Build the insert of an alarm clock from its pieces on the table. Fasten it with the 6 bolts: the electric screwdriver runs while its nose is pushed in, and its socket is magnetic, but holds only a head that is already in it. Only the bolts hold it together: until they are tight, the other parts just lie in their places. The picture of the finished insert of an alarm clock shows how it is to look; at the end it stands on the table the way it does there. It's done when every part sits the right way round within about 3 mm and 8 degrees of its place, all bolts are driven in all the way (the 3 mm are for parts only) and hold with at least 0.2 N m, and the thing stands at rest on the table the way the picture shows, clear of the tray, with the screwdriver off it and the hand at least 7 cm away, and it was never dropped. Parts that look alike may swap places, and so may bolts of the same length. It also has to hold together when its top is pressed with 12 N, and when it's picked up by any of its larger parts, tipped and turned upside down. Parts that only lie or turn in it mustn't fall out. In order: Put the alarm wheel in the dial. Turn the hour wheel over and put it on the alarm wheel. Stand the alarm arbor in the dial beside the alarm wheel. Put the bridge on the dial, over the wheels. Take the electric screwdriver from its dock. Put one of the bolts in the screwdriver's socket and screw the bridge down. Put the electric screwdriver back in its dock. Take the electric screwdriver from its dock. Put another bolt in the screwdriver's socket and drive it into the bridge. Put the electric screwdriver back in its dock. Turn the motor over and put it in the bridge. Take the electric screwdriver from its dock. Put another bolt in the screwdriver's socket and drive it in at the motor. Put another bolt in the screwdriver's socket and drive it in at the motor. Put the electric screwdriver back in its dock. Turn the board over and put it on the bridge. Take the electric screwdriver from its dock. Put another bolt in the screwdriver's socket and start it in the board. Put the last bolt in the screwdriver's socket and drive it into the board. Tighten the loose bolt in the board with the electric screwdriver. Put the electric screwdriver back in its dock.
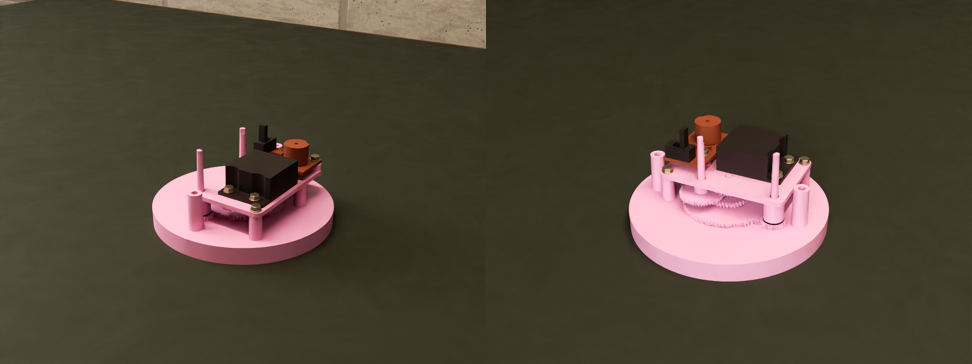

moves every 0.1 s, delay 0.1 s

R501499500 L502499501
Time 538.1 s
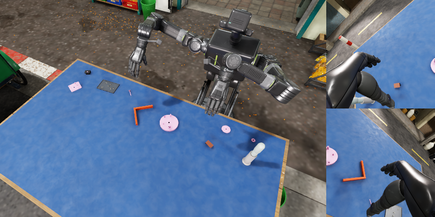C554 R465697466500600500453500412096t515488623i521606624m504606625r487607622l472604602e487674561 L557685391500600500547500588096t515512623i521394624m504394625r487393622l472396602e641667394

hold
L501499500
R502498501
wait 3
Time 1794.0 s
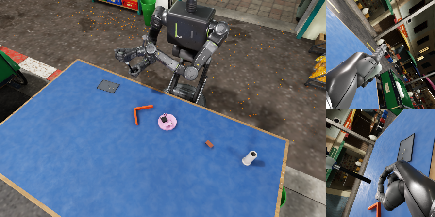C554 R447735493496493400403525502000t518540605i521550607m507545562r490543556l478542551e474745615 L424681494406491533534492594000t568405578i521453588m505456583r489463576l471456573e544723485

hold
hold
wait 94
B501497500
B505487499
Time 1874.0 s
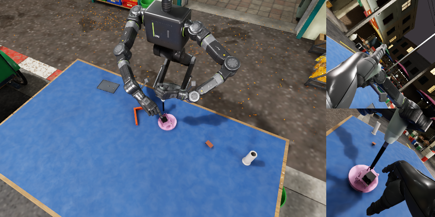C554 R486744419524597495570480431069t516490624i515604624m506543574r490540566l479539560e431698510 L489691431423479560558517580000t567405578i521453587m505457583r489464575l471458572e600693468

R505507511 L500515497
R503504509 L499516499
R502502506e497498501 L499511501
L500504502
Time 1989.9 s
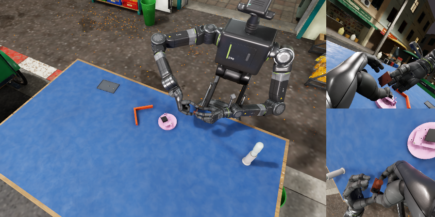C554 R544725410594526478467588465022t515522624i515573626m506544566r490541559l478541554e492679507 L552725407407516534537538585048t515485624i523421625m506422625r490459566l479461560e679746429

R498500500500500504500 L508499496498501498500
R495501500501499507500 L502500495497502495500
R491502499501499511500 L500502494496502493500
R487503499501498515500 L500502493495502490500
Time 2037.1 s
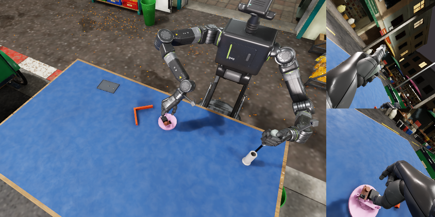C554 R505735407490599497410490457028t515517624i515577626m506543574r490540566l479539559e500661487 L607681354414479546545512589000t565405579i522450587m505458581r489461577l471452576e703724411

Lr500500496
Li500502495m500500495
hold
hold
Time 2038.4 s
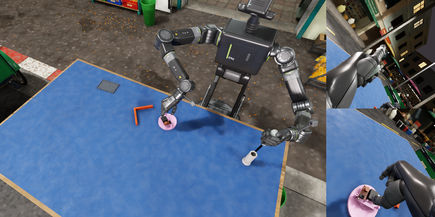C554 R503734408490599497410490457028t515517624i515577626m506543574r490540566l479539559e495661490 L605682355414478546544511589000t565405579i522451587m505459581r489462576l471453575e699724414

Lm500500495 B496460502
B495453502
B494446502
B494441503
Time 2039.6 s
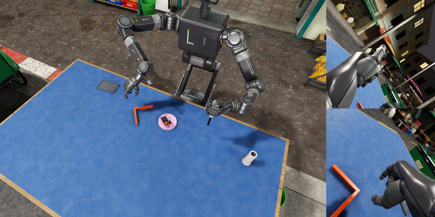C554 R442735449491599496411490455028t515517624i515577626m506543574r490540566l479539559e432661530 L545681398413479544542512590000t565405579i522452587m505459580r489463576l471453575e637724459

B495454502
B496462501
B497470501
B498479501
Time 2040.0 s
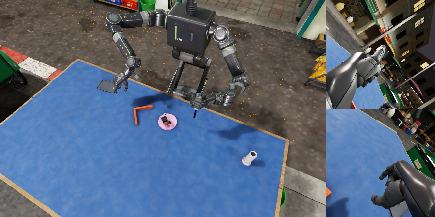C554 R426735459491600496411490454028t515517624i515577626m506543574r490540566l479539559e417661539 L529681409412479543542512590000t565405579i522452587m505459580r489463576l471453575e623724469

B499489501
hold
hold
hold
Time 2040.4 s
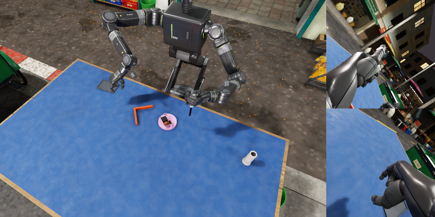C554 R423735460491600496412490454028t515517624i515577626m506543574r490540566l479539559e415661540 L526681410412479543542512590000t565405579i522452587m505459580r489463576l471453575e621725471

hold
hold
hold
hold
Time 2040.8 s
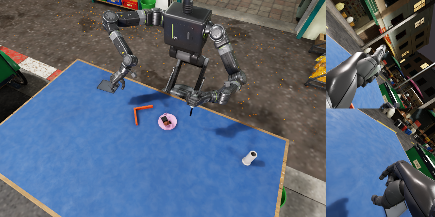C554 R423735460491599496412490454028t515517624i515577626m506543574r490540566l479539559e415661540 L527681410412479543542512590000t565405579i522452587m505459580r489463576l471453575e621724471

hold
hold
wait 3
Rt500497500i500503500
Rt500489501i500512501
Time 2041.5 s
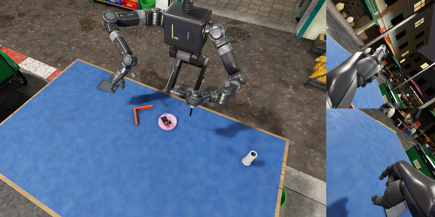C554 R423735460491599496412490454028t515517624i515577626m506543574r490540566l479539559e415661540 L527681410412479543542512590000t565405579i522452587m505459580r489463576l471453575e621724471

Rt500479501i500522500
Rt500476499i500524498
Rt500482497
hold
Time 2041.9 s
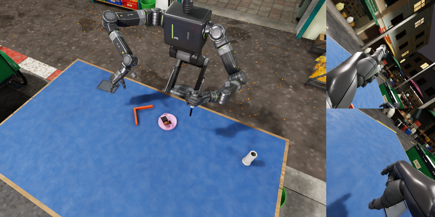C554 R423735460491599496412490454063t515494625i515602625m506543574r490540566l479539559e415661540 L527681410412479543542512590000t565405579i522452587m505459580r489463576l471453575e621724471

hold
hold
hold
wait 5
R499499503t500509502i500496501
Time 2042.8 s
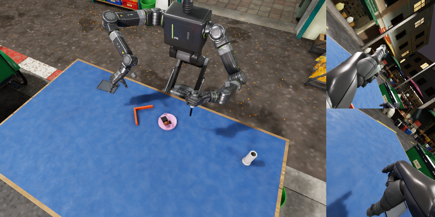C554 R423735460491599496412490454070t515488623i515603624m506543574r490540566l479539559e415661540 L527681410412479543542512590000t565405579i522452587m505459580r489463576l471453575e621724471

R497501508500499498500t500515502i500491501
R493503515501497497500t500515499i500488501
R489505523501494495500t500511494
R485506530501493493500t500507492i500497498
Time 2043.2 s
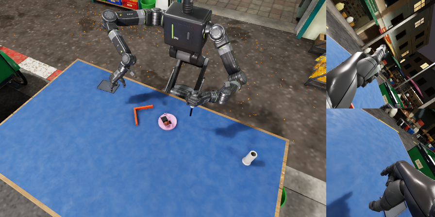C554 R421736466495600497413494450046t515505623i515590627m506543574r490540566l479539559e412661547 L527681410412478543542512590000t565405579i522452587m505459580r489463576l471453575e621724471

R482508538502492492500i500495490
R481510543502491491500t500502496i500498496e486506555
R480511544502490490500i500497492
R480511542502490490500t500504499i500498502r500500499
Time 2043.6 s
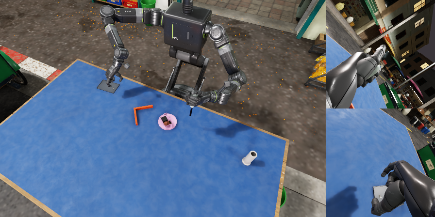C554 R413740482508600500421506440040t515509616i515586620m506543574r490540566l479539559e406664570 L527681410412479543542512590000t565405579i522452587m505459580r489463576l471453575e621725471

R479511542502490490500t499500500i500501500r501500500
R478512543502491491500t500499500i500500498r501500500
R480512540502491492500r500500501 Lm500500495
R484513534502492492500r499500500
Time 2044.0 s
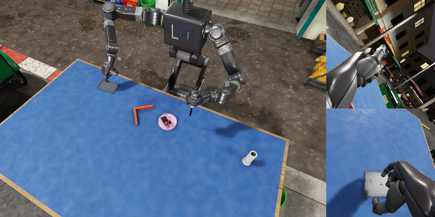C554 R405746500520598505431518430039t515509616i515584618m506543574r491540566l479539559e406670591 L527681411412479543542512590000t565405579i522452587m505459580r489463576l471453575e621725471

R488516523501495495500i500500499
R493519513501497497500
R498518505
R500514501
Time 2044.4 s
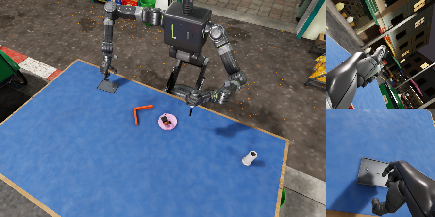C554 R402753507526596507436523426040t515509616i515584617m506543574r490540566l479539559e407672595 L527681411412479543542512590000t565405579i522452587m505459580r489463576l471453575e621725471

R500507500
hold
hold
hold
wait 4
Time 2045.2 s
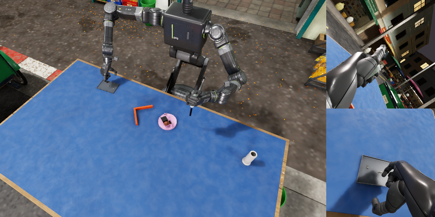C554 R402755506526596507436523426040t515509616i515584617m506543574r490540566l479539559e407673595 L527681410412479543542512590000t565405579i522452587m505459580r489463576l471453575e621725471

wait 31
R501500500
R502505500
R502510499500500501500
R502511499e499506495
R501509498
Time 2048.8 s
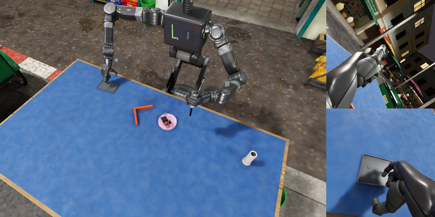C554 R402760506525597508436522426040t515509616i515584617m506543574r490540566l479539559e407674593 L527681410412479543542511590000t565405579i522452587m505459580r489463576l471453575e621725471

R498506497
R495502495
R495501493
R496500491
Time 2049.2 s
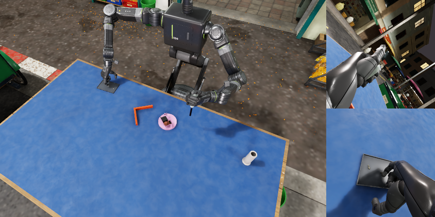C554 R401761504525597507436522427040t515509616i515584617m506543574r490540566l479539559e406674590 L527681410412479543542512590000t565405579i522452587m505459580r489463576l471453575e621725471

R500499489
R504498489
R507499491
R509499494
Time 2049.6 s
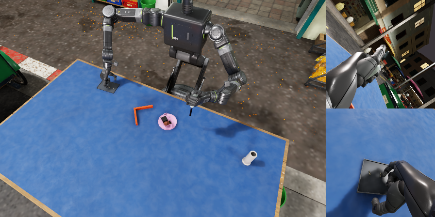C554 R402761499525597507436522426040t515509616i515584617m506543574r490540566l479539559e406674585 L527681410412479543542511590000t565405579i522452587m505459580r489463576l471453575e621725471

R509498496
R507495498
R503489500
R499485501498500500500t500503495i500497495
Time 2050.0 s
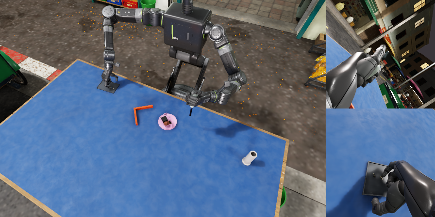C554 R404760498525597507436522427040t515509616i515584617m506543574r490540566l479539559e405674585 L527681410412479543542511590000t565405579i522452587m505459580r489463576l471453575e621725471

R496489500495501500500t501509491i501491491
R494497499491501500500t502512492i502488492
R493503499489502500500t502511495i502489496
R492505499488502499500t501509498i501491499
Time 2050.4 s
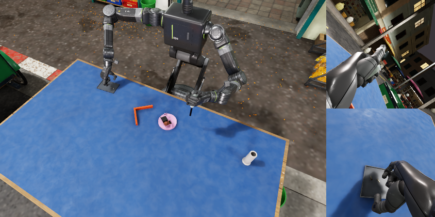C554 R402758497525597496435514426022t517521607i517572608m506543574r490540566l479539559e406675589 L527681410412479543542512590000t565405579i522452587m505459580r489463576l471453575e621725471

R491504498487502499500t501509499i501489500
R491504498488503500500i501495500
R493503499490502500500i501495500
R496501500493501500500t500499500i500499499
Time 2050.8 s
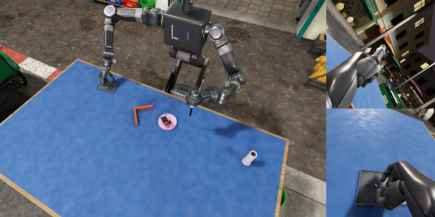C554 R398760495525595480433502426009t517530606i518564608m506543574r490540566l479539559e407677593 L527681410412479543542512590000t565405579i522452587m505459580r489463576l471453575e621725471

R498499501496501500500t500500499i501493498m500500499r500500499l500500499
R500499501t500508496i502487494m500500497r500500497l500500497
Rt502517492i504482490l501500497
Rt502515494i502489494m500500497r500500497
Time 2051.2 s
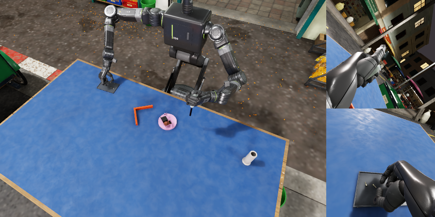C554 R397760495525594477432500427000t518537603i520551602m506543571r490540564l479539557e407677594 L527681410412479543542512590000t565405579i522452587m505459580r489463576l471453575e621725471

Rt500496502i498511506m500500502r500500502l500500502
Rr500500502l500500502
Rt499493504
Rm500500502r500500501l500500502
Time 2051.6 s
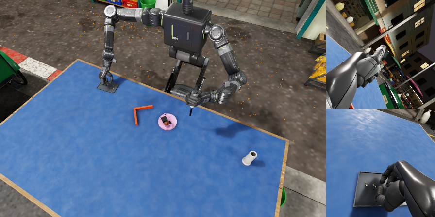C554 R397760495525594477432500427003t518534605i518561608m506543573r490540565l479539558e407677594 L527681410412479543542512590000t565405579i522452587m505459580r489463576l471453575e621725471

hold
hold
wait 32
R501500500500501500500
R502502500500503500500
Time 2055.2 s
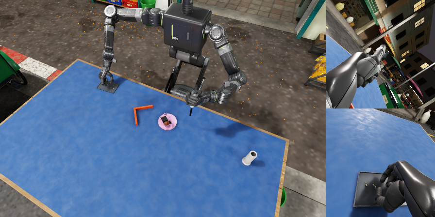C554 R397760495525594477432500427005t517532606i518562608m506543574r490540566l478539560e407678594 L527681410412479543542512590000t565405579i522452587m505459580r489463576l471453575e621725471

R503503499500505500500
R503503498500506500500
R503503498500506500500
R503504498500506500500
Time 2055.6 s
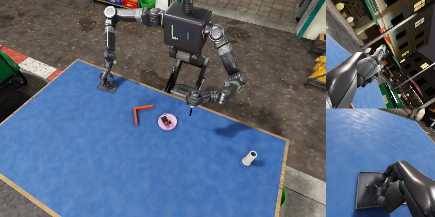C554 R398762494523594475426500433005t517532606i518562608m506543574r490540566l478539560e407679592 L527681410412479543542512590000t565405579i522452587m505459580r489463576l471453575e621725471

R503504498500507500500
R503505498500507500500
R502504498499506501500
R502504500500505501500
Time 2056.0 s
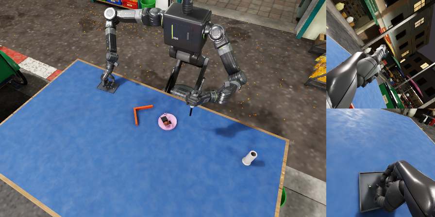C554 R399764493520594473420500440005t517532606i518562608m506543574r490540566l478539560e406681590 L527681410412479543542512590000t565405579i522452587m505459580r489463576l471453575e621725471

R501502500500504500500
R501500500
R500500501500501500500
hold
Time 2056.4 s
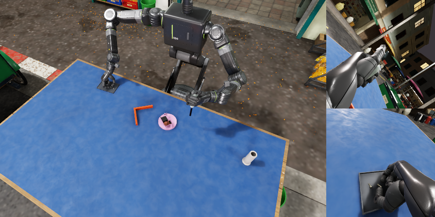C554 R399765493519594472418500443005t517532606i518562608m506543574r490540566l478539560e406681590 L527681410412479543542512590000t565405579i522452587m505459580r489463576l471453575e621725471

R500500501
R501501501
R501501501
hold
R500500501
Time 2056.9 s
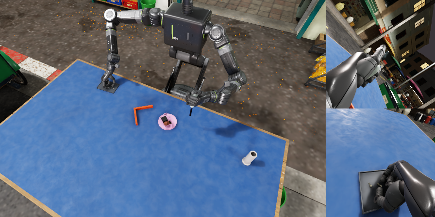C554 R399766493519594472418500443005t517532606i518561608m506543574r490540566l478539560e406682589 L527681410412479543542512590000t565405579i522452587m505459580r489463576l471453575e621725471

R500501501
R501499501
hold
R500499500
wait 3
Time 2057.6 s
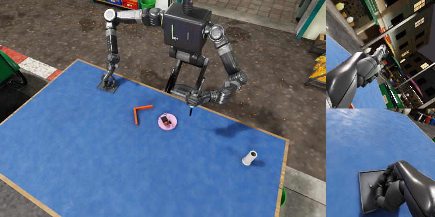C554 R399766493519594472418500443005t518532606i518561608m506543574r490540566l478539560e406682589 L527681410412479543542512590000t565405579i522452587m505459580r489463576l471453575e621725471

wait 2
R500500501
R500501501t500502500i500498500
Rt500505500i500495500
hold
Ri501495500
Ri501495500
Ri501495500
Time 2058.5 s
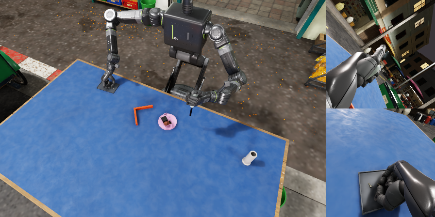C554 R399766493519594472418500443000t518537606i519555608m506543574r490540566l478539560e406682589 L527681410412479543542512590000t565405579i522452587m505459580r489463576l471453575e621725471

Rt500502500i500496500
hold
Rt500503500
Rt500501500
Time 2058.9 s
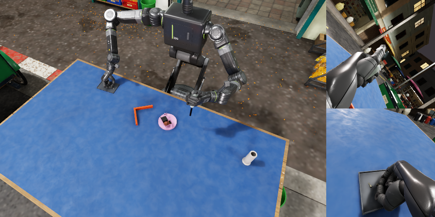C554 R399766493519594472418500443000t518538606i519552608m506543574r490540566l478539560e406682589 L527681410412479543542512590000t565405579i522452587m505459580r489463576l471453575e621725471

Rt500501499i501498499m500500499l501500499
R500499501t500503498i501496497m500500497r500501498l501500497
R501497502t500505497i501494496r500500497
R501494501i501494497m500500497r500500497
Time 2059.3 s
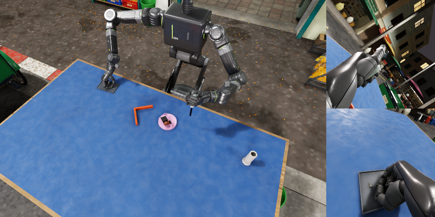C554 R399766493519594472418500443000t518539606i519551607m506543572r490540564l479539558e406682590 L527681410412479543542511590000t565405579i522452587m505459580r489463576l471453575e621725471

R501492501m500500497r500500497l501500497
R501491501m500500497r500500497
R501491500m500500497
R500493500m500500497r500501497l500500498
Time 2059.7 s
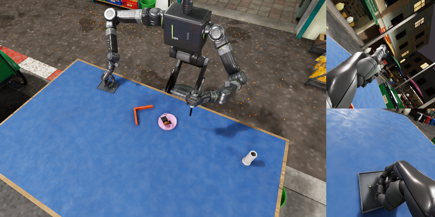C554 R399763493519594472418500443000t518538606i520551608m506543568r490540561l479539555e407681591 L527681410412479543542512590000t565405579i522452587m505459580r489463576l471453575e621725471

Rm500500497l500500498
Rm500500497r500501497l500500498
R501499500m500500497l500501498
Rt501506497m500501498r500501498
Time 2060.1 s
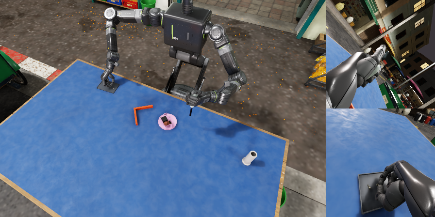C554 R399762493519594472418500443000t518538606i520551608m507543564r490541557l479540552e407680591 L527681410412479543542512590000t565405579i522452587m505459580r489463576l471453575e621725471

hold
Rm500501499r499501499l500501499
Rm500501499r499501499
Rr500502499
Rl500501500
Rr500501500
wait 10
Rt502506497
hold
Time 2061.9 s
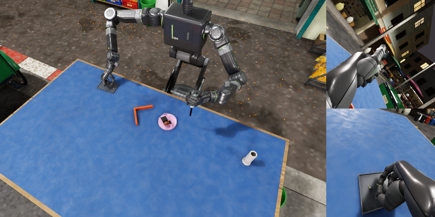C554 R399762493519594472418500443000t518538606i520551608m506545563r490543556l478542551e407681591 L527681410412479543542512590000t565405579i522452587m505459580r489463576l471453575e621725471

hold
hold
hold
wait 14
R502495500499500499500 L498499503500499500500
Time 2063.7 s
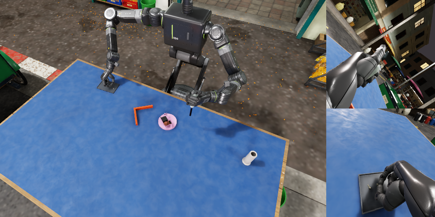C554 R399762493519594472418500443000t518538606i520551608m506545563r490543556l478542551e407681591 L527681410412479543542512590000t565405579i522452587m505459580r489463576l471453575e621725471

R505490499499499498500 L493499507502498502500
R508485498498497497500 L486499512504497504500
R510482497498495496500 L479499516506496505500
R510482497498495496500 L473497519507495506500i500502495
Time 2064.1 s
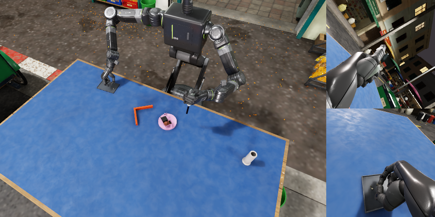C554 R402757492524592471420502440000t518538606i520551608m506545563r490543556l478542551e407679593 L521681414412472538537508592000t565405579i522452587m505460580r489463576l471453575e620728473

R511483497497495495500 L469495523509493508500
R512484496497495495500 L465495527510492509500
R512485496497494494500 L463497528510493510500m500500495
R512485496497494494500 L462498528510493510500e486493485
